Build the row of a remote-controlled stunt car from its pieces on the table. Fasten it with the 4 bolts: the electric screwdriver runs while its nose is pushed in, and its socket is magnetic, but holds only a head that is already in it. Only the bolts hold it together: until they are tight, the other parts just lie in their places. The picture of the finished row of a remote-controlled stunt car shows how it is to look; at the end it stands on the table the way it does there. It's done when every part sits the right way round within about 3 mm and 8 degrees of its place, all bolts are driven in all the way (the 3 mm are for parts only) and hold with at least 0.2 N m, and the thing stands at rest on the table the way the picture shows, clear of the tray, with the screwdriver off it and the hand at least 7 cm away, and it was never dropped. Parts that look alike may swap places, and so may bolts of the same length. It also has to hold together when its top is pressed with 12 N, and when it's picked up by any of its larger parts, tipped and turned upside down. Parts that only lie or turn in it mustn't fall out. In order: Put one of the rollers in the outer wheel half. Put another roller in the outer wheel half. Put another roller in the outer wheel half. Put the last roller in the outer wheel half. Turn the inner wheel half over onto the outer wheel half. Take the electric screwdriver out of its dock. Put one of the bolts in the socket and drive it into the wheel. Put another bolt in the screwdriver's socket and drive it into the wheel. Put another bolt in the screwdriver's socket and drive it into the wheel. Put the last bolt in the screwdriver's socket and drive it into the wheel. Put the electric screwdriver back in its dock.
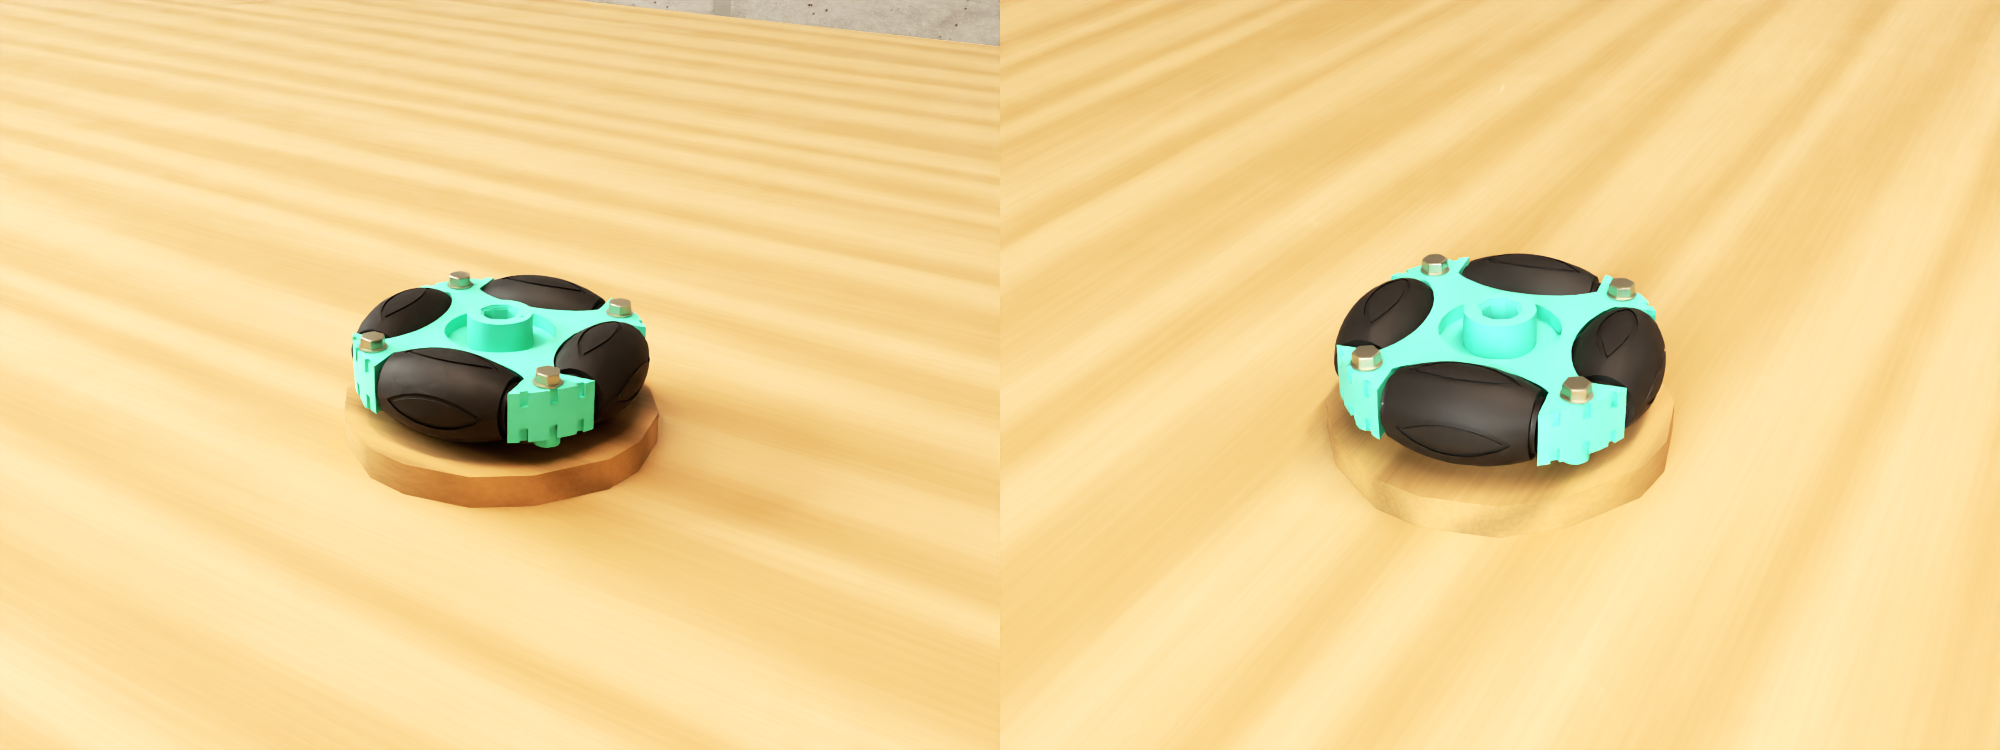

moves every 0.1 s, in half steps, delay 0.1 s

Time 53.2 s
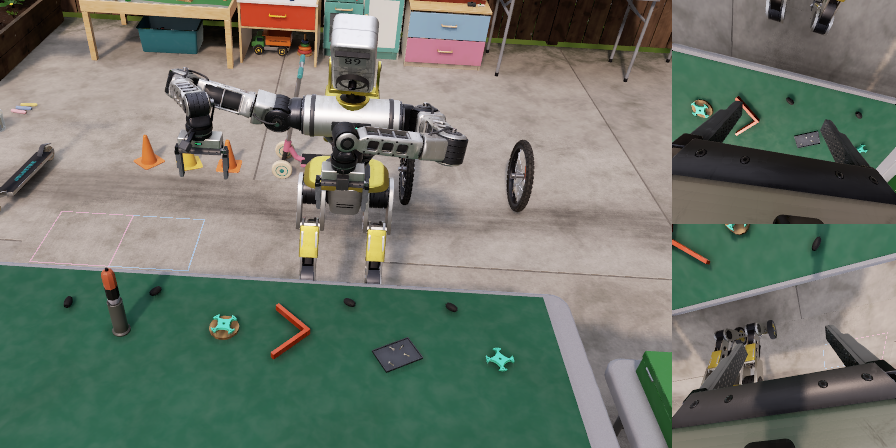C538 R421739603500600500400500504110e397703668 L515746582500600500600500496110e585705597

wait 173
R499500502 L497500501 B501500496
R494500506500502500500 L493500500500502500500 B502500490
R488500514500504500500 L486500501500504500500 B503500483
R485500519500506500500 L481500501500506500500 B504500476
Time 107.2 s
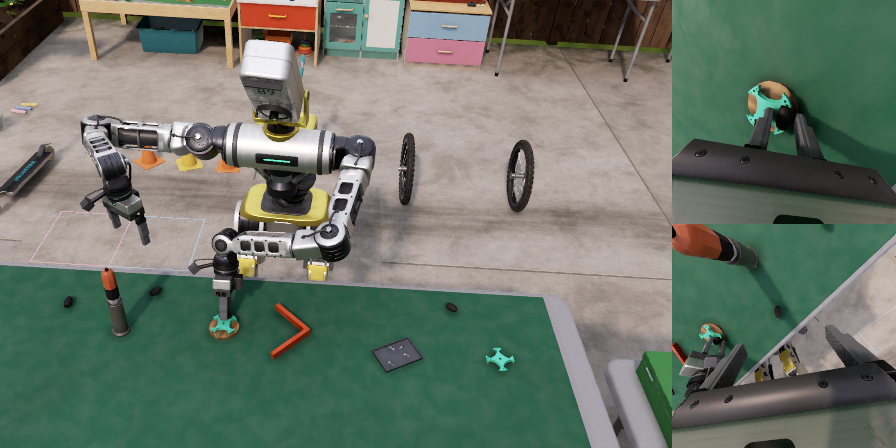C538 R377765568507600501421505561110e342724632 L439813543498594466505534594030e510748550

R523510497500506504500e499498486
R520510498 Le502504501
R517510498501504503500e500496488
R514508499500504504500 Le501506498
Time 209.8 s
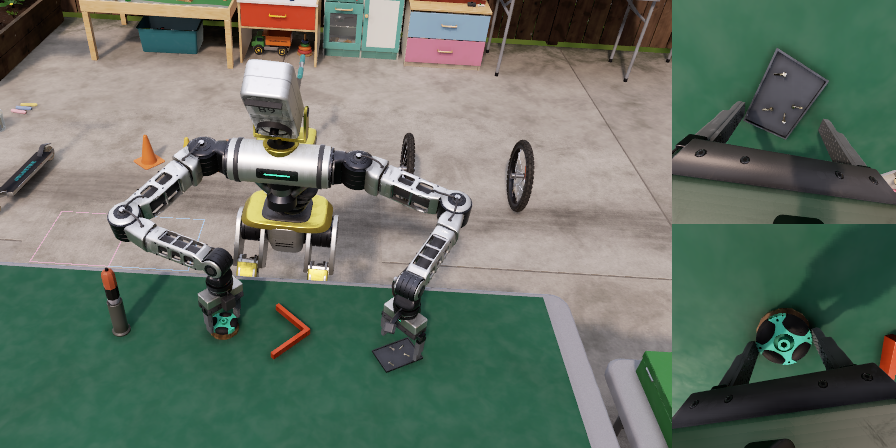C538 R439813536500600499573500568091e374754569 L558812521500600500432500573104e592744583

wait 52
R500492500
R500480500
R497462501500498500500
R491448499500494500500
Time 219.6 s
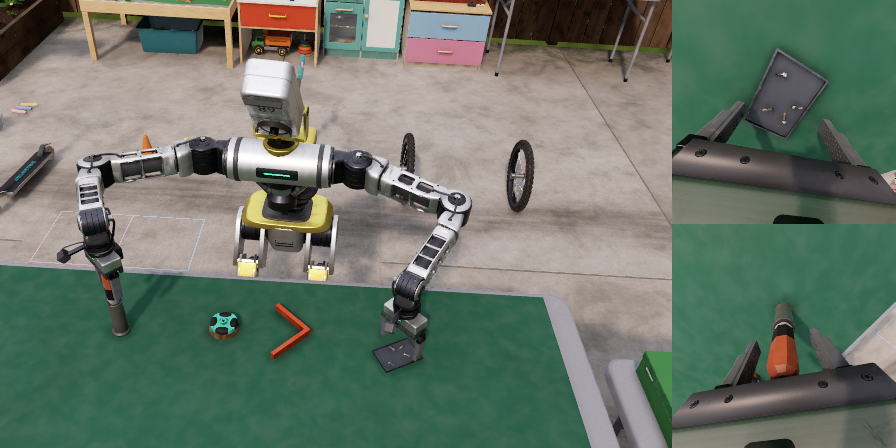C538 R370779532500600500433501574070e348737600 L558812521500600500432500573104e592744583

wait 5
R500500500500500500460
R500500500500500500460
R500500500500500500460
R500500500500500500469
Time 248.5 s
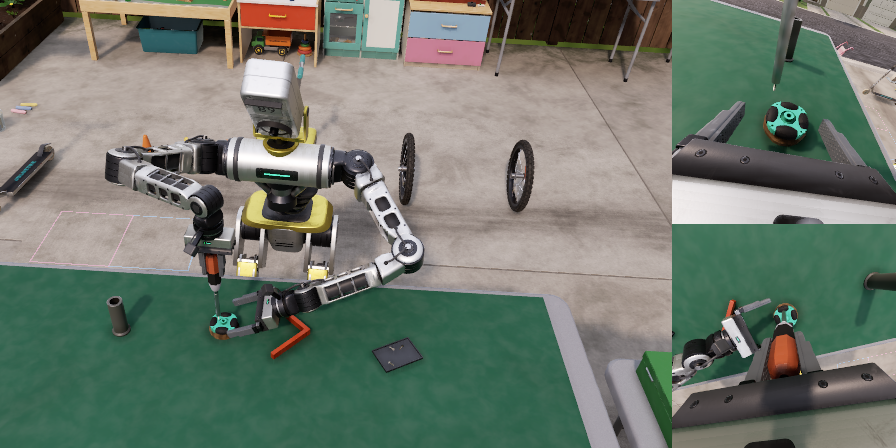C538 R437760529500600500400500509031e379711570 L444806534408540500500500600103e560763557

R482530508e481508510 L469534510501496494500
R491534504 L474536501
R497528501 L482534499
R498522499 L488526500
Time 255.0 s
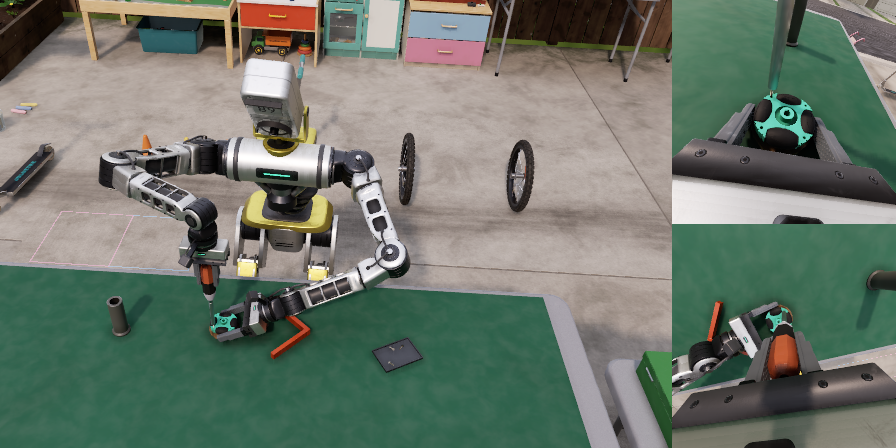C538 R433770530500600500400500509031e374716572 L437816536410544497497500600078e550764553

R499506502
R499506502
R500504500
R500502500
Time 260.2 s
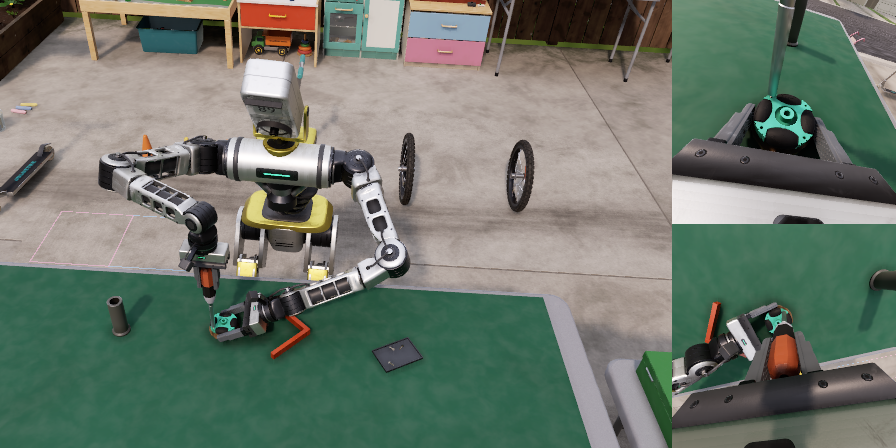C538 R433773530501600500400501509031e374717572 L437816536410544497497500600078e550764552

hold
hold
R500508500
hold
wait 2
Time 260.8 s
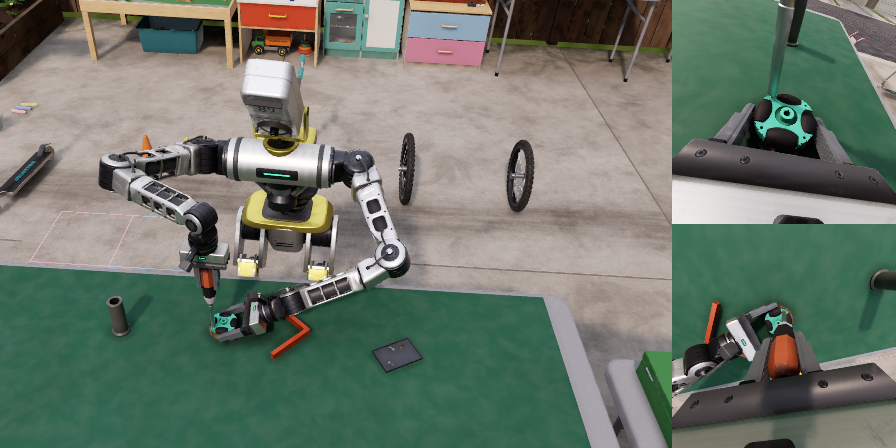C538 R433773530500600500400500509031e374717572 L437816536410544497497500600078e550764552

hold
hold
hold
hold
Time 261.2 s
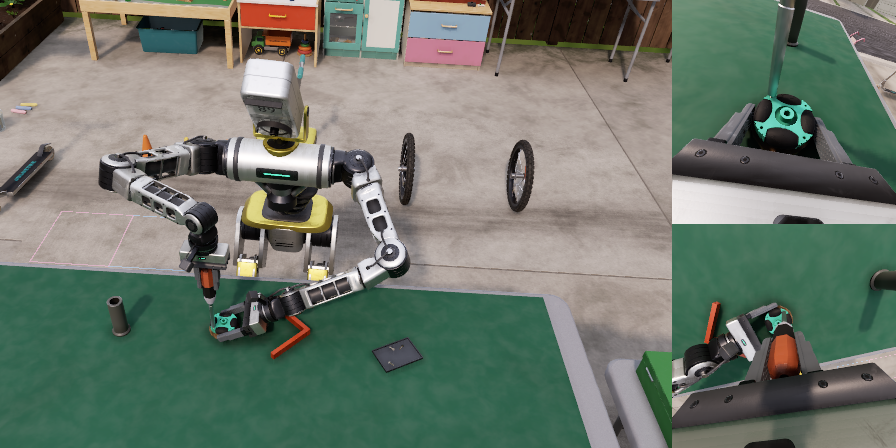C538 R433773530500600500400500509031e374717572 L437816536410544497497500600078e550764552

R500508500
hold
hold
hold
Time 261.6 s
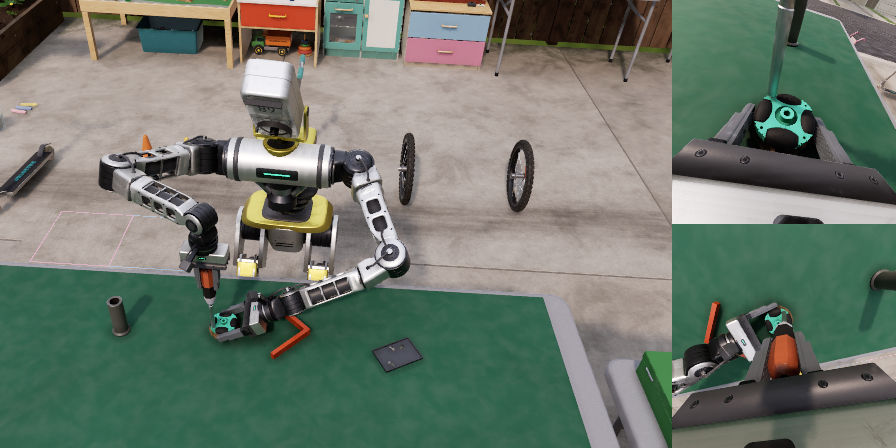C538 R433773530500600500400500509031e374717572 L437816536410544497497500600078e550764552

hold
hold
hold
hold
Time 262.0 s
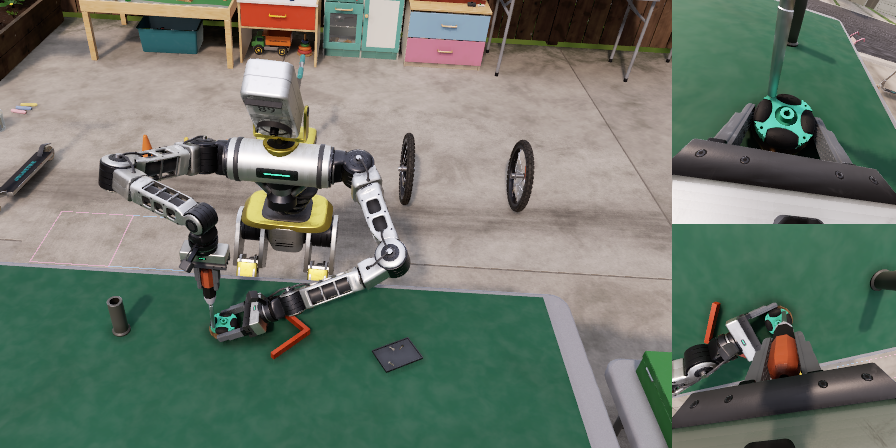C538 R433773530500600500400500509031e374718572 L437816536410544497497500600078e550764552

R500504500
R498500499
R498498499
hold
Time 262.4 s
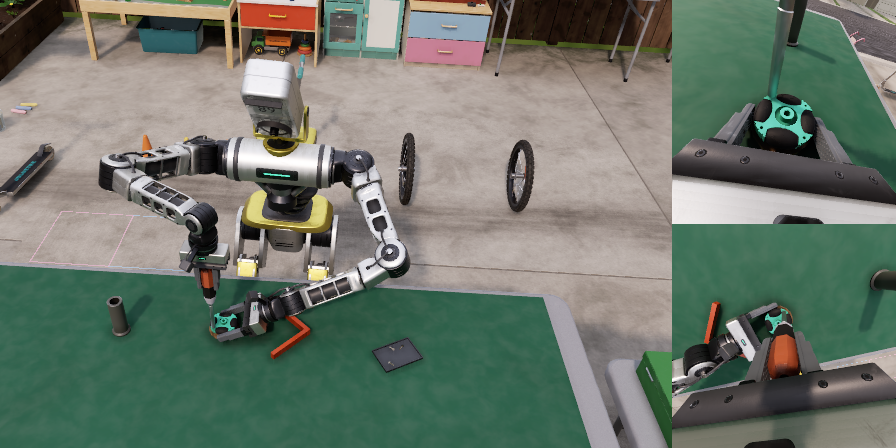C538 R433773530500600500400500509031e374717572 L437816536410544497497500600078e550764552

hold
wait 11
R500504500
R502508501
R502510501
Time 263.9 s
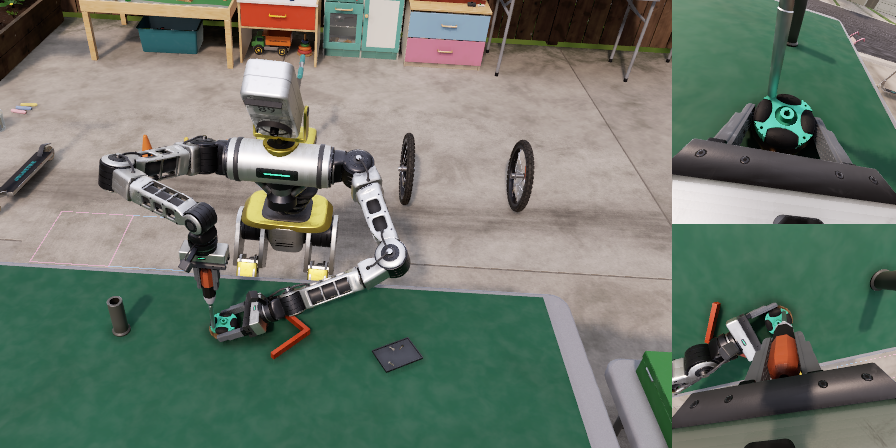C538 R433773530501600500400501509031e374718572 L437816536410544497497500600078e550764552

hold
R500508500
hold
hold
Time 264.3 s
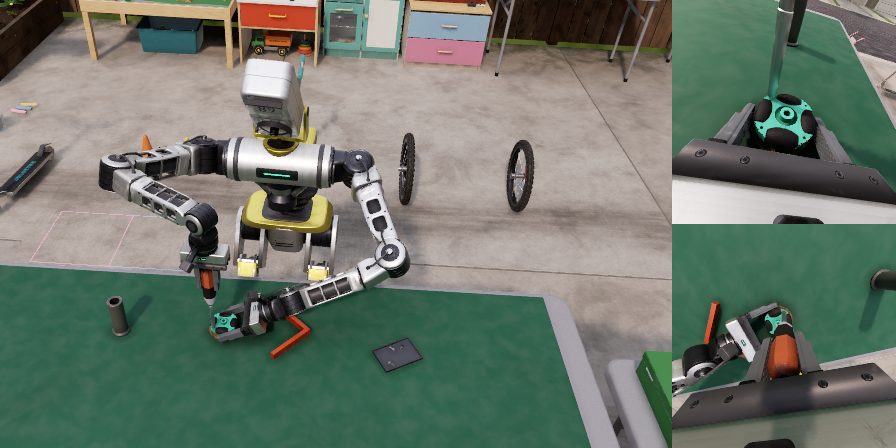C538 R433774530500600500400500509031e374718572 L437816536410544497497500600078e550764552

hold
hold
hold
hold
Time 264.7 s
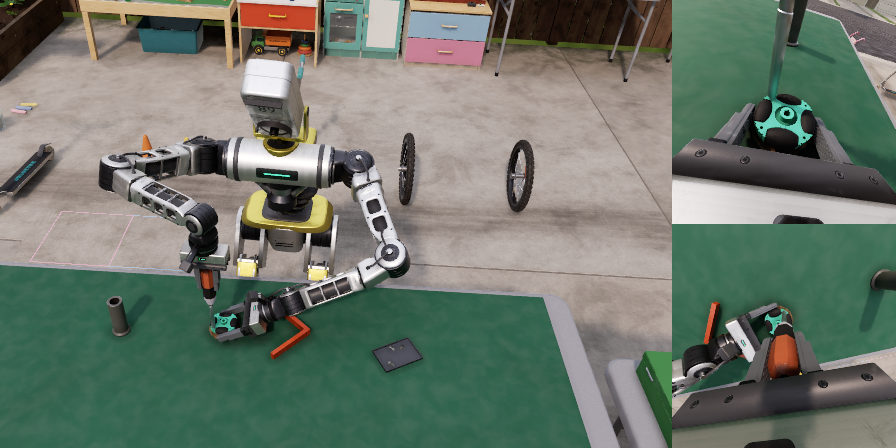C538 R433774530500600500400500509031e374718572 L437816536410544497497500600078e550764552

hold
hold
hold
R500508500
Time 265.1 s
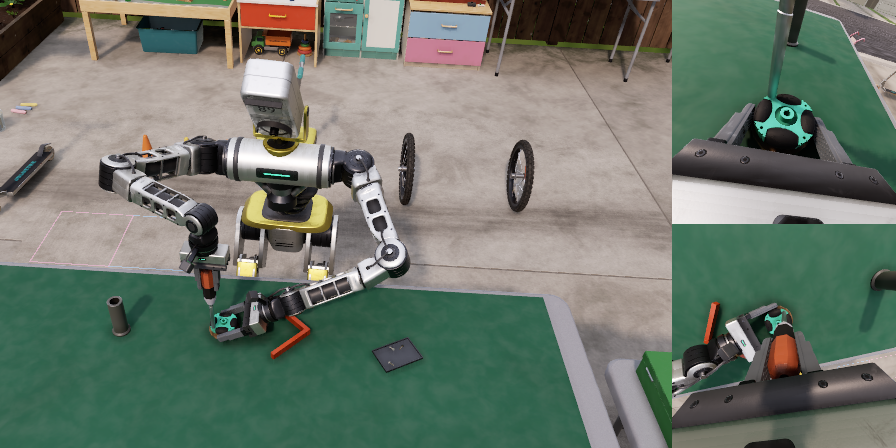C538 R433774530500600500400500509031e374718572 L437816536410544497497500600078e550764552

hold
hold
R498506499
hold
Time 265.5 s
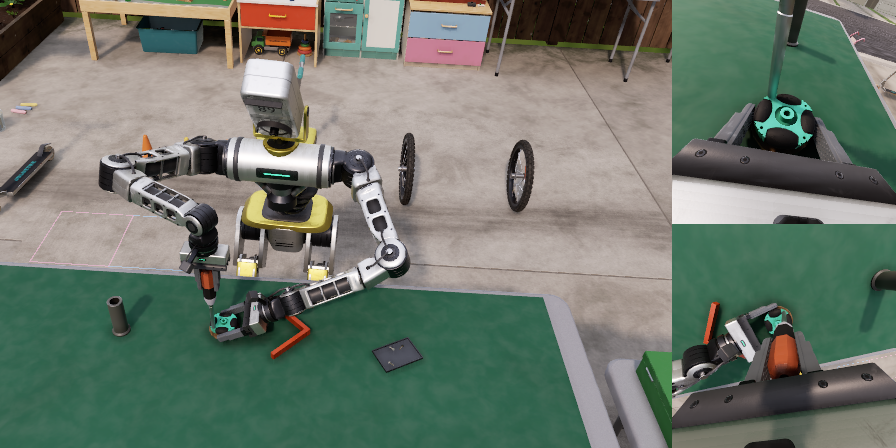C538 R433774530500600500400500509031e374718572 L437816536410544497497500600078e550764552

hold
R500506500
hold
hold
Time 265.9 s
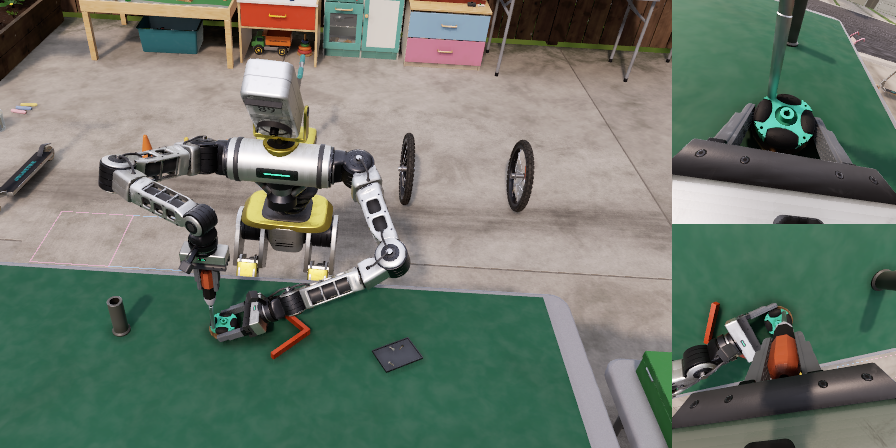C538 R433774530501600500400501509031e374718572 L437816536410544497497500600078e550764552

hold
hold
R499506502
hold
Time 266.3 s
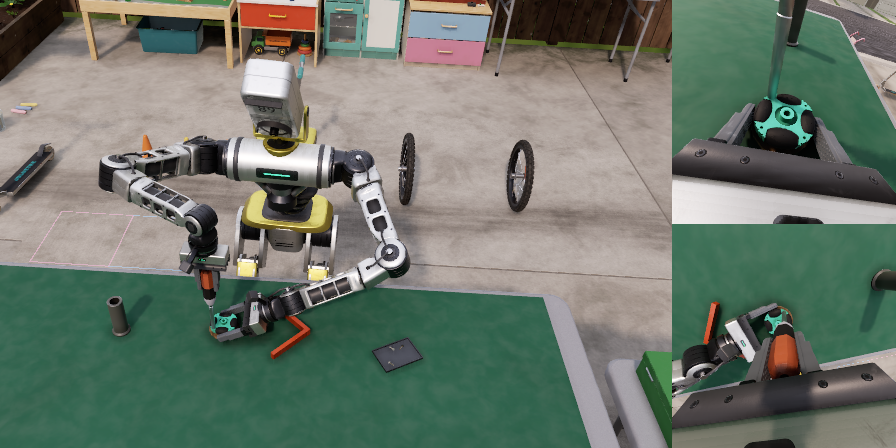C538 R433774530500600500400500508031e374718572 L437816536410544498498500600078e550764553

hold
hold
hold
hold
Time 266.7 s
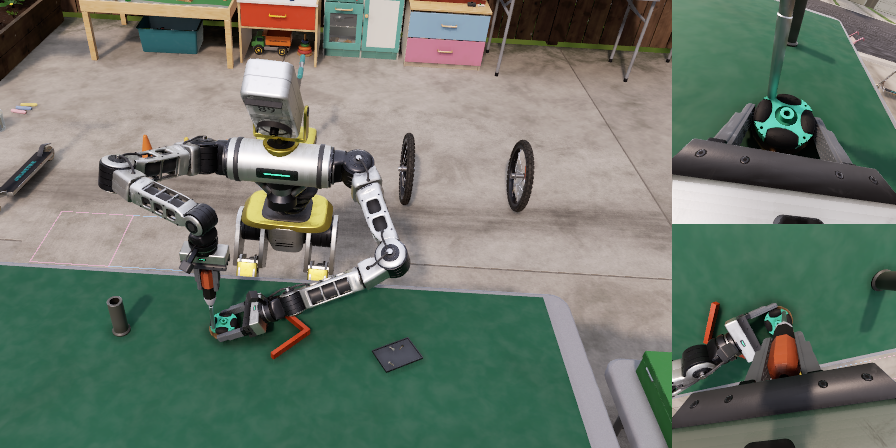C538 R433774530501600500400501509031e373718572 L437816536410544498498500600078e550764553

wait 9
R500502500 L500502500
R500498500 L500504500
R500494500 L500506500
R500492500
R498486499
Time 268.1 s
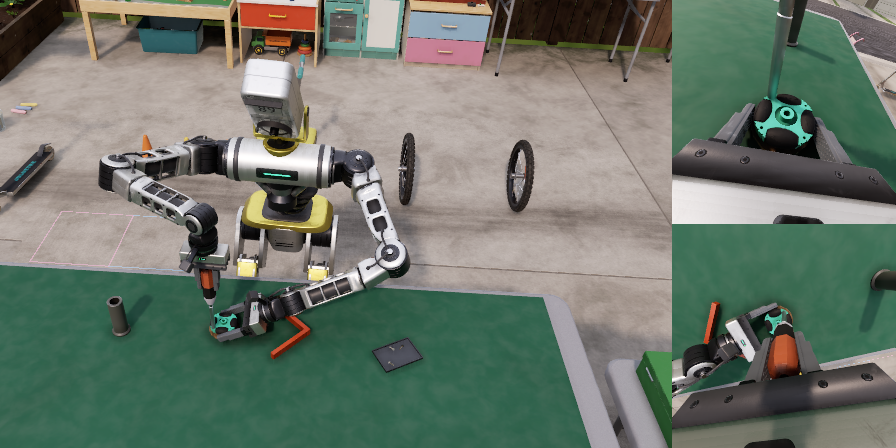C538 R433774530500600500400500509031e374718572 L437816536410544498498501600078e550764553

R498482499
R500480500 L502508501
R503482499
R503478499 L502506501
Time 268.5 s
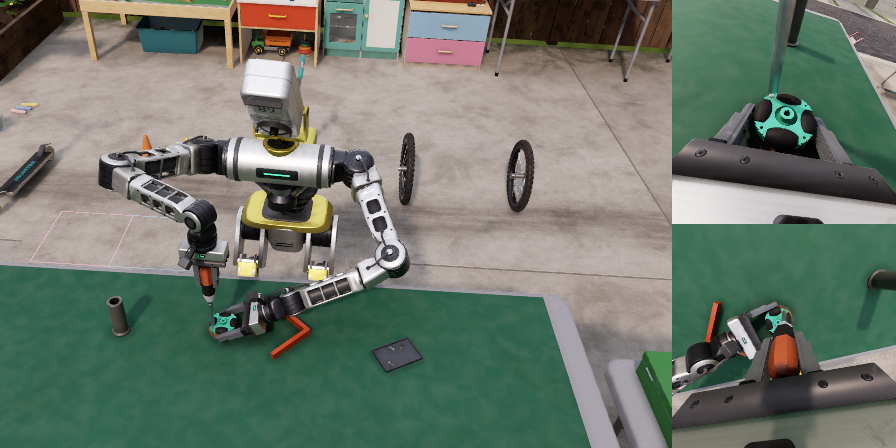C538 R433771530500600500400500509031e374717572 L436816536410544498498501600078e550764553

R503474499 L502504501500500500504
R501476498 L502502501
R500482500 L502500501500500500526
Re501490505
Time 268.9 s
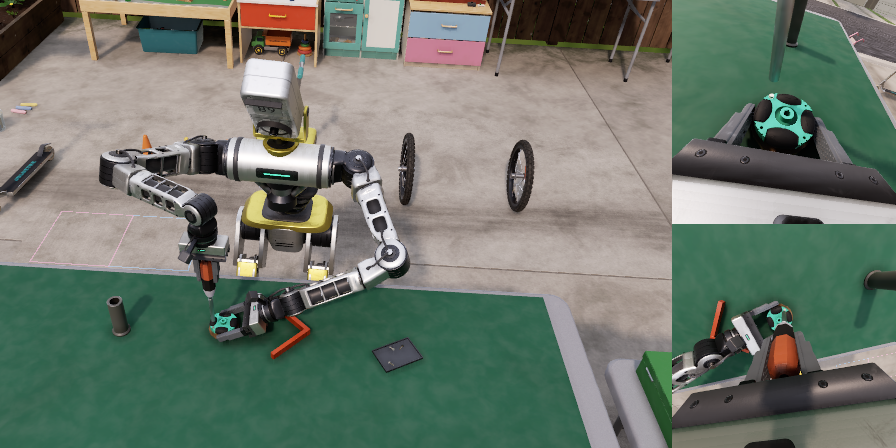C538 R433766530500600500400500509031e374715572 L436816536410544497497501600078e550764553

hold
hold
hold
hold
hold
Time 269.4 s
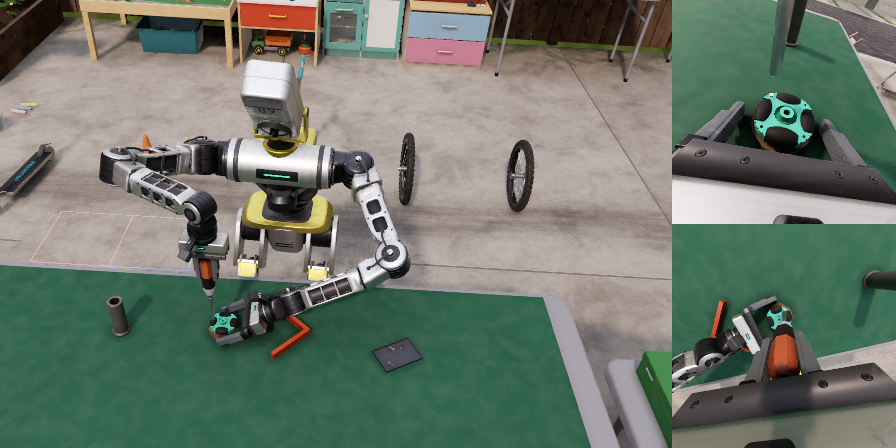C538 R433765530500600500400500509031e375714573 L437816536410544498497500600104e550764552

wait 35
L502498501
L506496501
L512492500
L522484501
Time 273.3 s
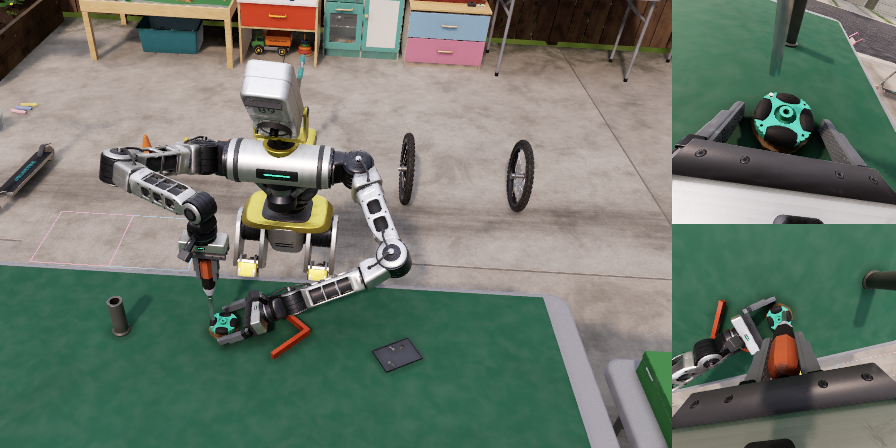C538 R433765530500600500400500509031e375714573 L438816536410544497497501600104e551764553

L536474502
L547466502
L555460501501500498500
L563458504506498497500
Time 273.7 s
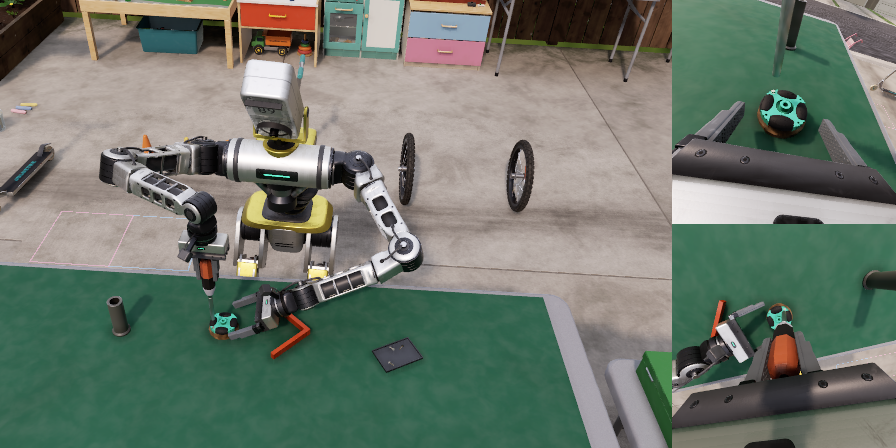C538 R433765530500600500400500509031e375714573 L446809536410544497497501600104e559759554

L567460504515492497493e557452526
L571464501529484494500
L568470498544478488493
L569478496557468484500
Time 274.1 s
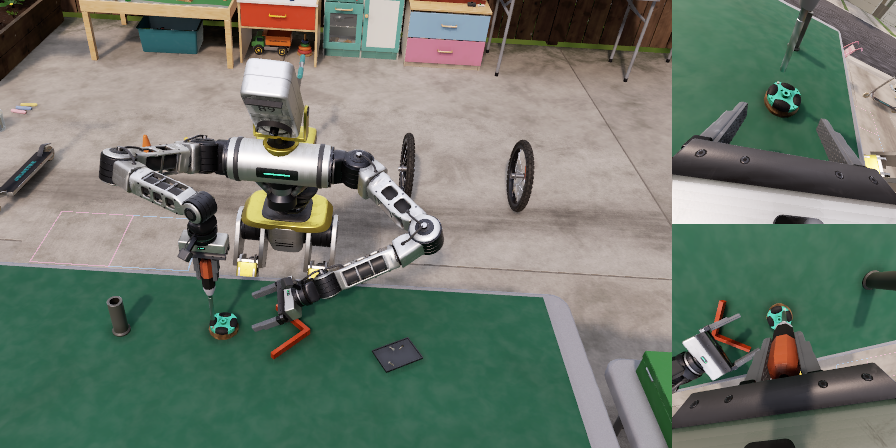C538 R433765530500600500400500509031e375713573 L462801536413548497488485598090e571748559

L572480495564460481493
R500496500 L573486493567454481500
L572492491567450481493
L572496491565448480500e509442524
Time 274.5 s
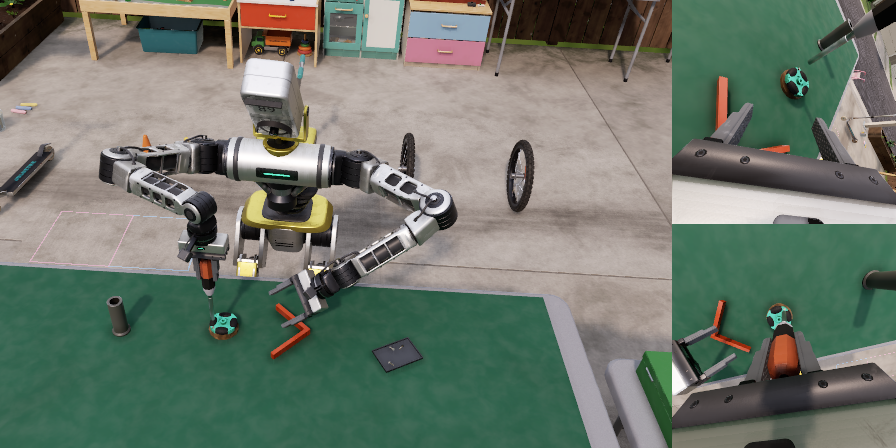C538 R433765530500600500400500509031e375713573 L478797535421562497455446571076e577730564

L572500491563446479492e513462526
L571504488560442479500e516478525
L571506485556440479493e517488523
L570510487554438478500e518498522
